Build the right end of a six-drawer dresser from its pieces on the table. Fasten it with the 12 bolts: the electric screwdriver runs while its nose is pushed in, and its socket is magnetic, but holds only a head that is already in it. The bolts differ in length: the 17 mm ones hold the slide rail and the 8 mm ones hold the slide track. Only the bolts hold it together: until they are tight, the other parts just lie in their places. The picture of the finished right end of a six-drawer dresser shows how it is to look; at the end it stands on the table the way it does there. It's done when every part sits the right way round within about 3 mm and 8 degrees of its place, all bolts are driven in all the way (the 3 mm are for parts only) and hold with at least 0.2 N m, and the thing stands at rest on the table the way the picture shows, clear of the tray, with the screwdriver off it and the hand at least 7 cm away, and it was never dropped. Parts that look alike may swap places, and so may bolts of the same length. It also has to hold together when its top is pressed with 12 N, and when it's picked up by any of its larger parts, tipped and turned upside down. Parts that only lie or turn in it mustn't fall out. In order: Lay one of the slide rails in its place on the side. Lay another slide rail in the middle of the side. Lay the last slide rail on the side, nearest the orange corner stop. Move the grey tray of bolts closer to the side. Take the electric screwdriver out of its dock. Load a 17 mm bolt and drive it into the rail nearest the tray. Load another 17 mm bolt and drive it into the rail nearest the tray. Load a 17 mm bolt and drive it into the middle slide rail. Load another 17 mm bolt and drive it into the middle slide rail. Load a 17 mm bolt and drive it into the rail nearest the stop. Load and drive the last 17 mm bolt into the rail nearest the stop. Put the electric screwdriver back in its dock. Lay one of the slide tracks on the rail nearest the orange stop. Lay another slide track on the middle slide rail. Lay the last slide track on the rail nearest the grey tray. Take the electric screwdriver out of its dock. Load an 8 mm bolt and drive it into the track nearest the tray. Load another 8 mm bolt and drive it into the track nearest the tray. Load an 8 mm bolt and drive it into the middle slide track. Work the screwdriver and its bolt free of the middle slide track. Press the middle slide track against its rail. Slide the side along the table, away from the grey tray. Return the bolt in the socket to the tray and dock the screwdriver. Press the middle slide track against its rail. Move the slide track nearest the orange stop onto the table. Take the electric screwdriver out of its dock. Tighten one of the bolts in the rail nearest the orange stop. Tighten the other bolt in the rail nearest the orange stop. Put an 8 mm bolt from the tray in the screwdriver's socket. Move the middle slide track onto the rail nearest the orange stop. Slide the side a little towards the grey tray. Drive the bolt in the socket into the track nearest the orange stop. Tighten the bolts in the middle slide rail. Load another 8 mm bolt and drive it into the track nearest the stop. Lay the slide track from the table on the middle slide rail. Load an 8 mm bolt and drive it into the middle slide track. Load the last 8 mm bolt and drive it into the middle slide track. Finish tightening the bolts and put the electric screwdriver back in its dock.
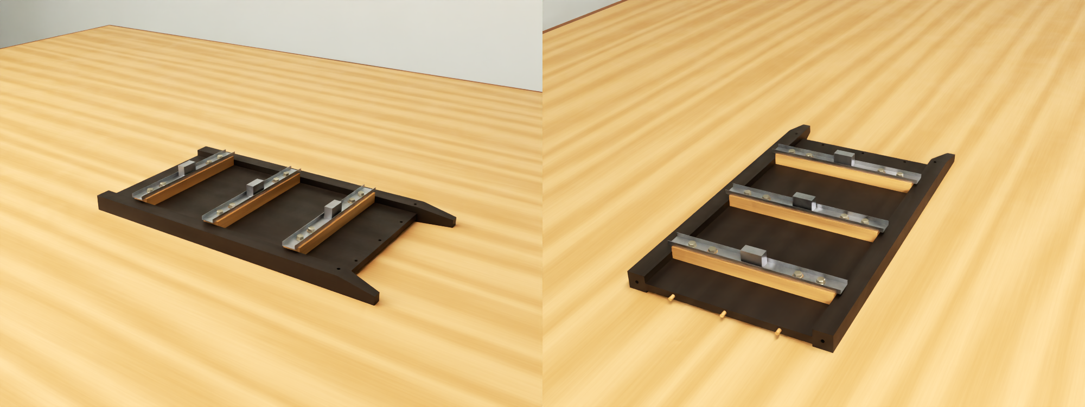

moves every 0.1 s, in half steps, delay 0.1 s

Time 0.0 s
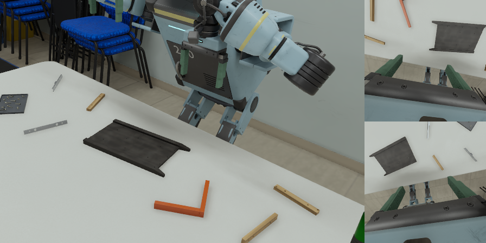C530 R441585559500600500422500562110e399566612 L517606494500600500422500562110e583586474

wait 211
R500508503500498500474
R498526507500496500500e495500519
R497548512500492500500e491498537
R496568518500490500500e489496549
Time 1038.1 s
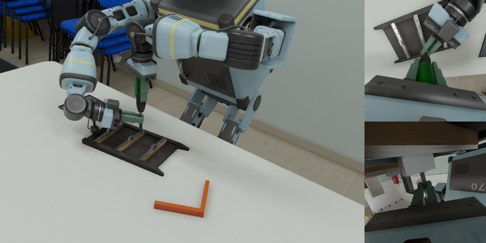C530 R476658524596521518481500598010e426600576 L474638523500600500448500585031e542580487

hold
hold
hold
hold
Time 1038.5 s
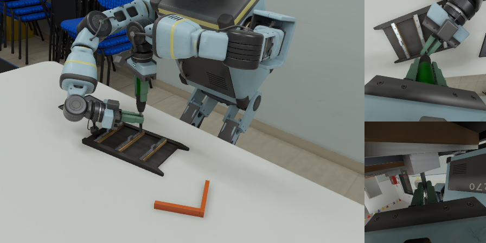C530 R476658524596521519480500598010e428601576 L474638523501600500448500585031e542580487

hold
hold
hold
hold
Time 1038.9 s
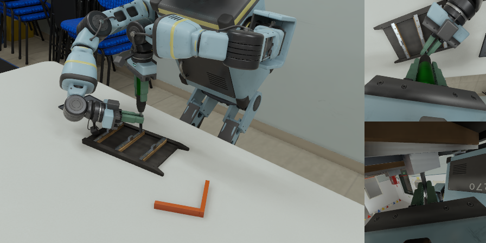C530 R476658524596521519480500598010e428601575 L474638523500600500448500585031e542580487

hold
hold
hold
hold
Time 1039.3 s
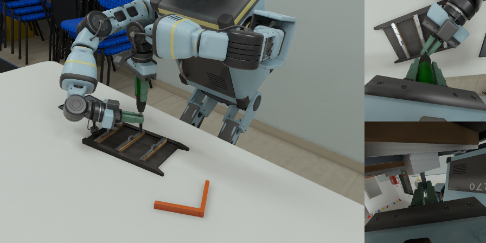C530 R476658524596521519480500598010e428601575 L474638523501600500448500585031e542580487

hold
hold
hold
hold
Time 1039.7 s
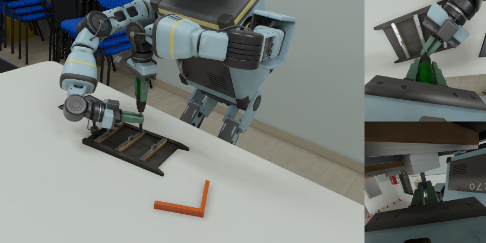C530 R476658524596521519480500598010e428601575 L474638523501600500448500585031e542580487

hold
hold
hold
hold
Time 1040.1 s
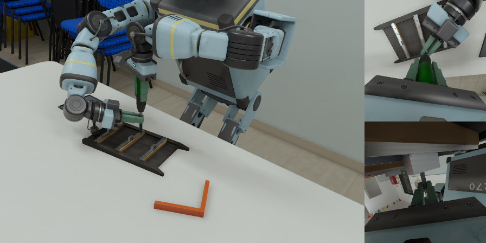C530 R476658524596521519480500598010e428601575 L474638523501600500448500585031e542580487

hold
hold
hold
hold
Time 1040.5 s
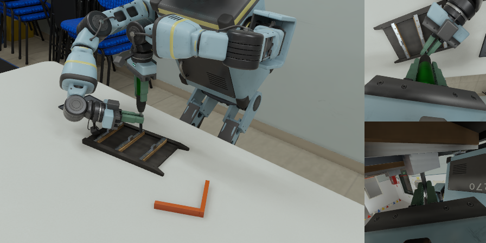C530 R476658524596521519480500598010e428601575 L474638523501600500448500585031e542580487

hold
hold
hold
hold
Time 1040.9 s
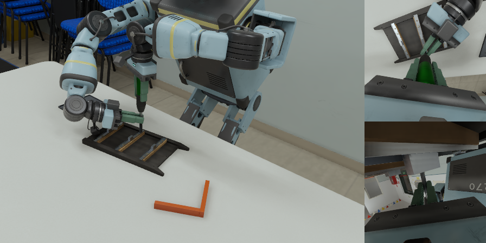C530 R476658524596521519480500598010e428601575 L474638523501600500448500585031e542580487

hold
hold
hold
hold
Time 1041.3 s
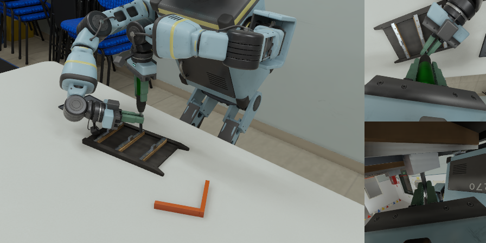C530 R476658524596521519480500598010e428601576 L474638523501600500448500585031e542580487

hold
hold
hold
hold
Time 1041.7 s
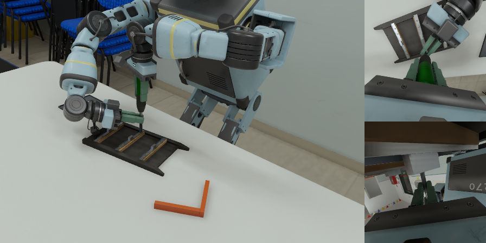C530 R476658524596521519480500598010e428601575 L474638523501600500448500585031e542580487

hold
hold
hold
hold
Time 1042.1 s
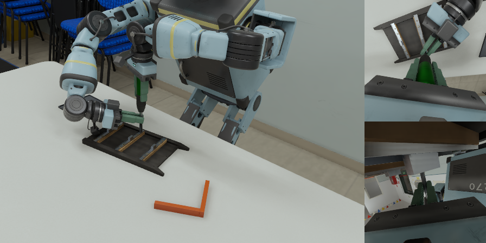C530 R476658524596521519480500598010e428601575 L474638523501600500448500585031e542580487

hold
hold
hold
hold
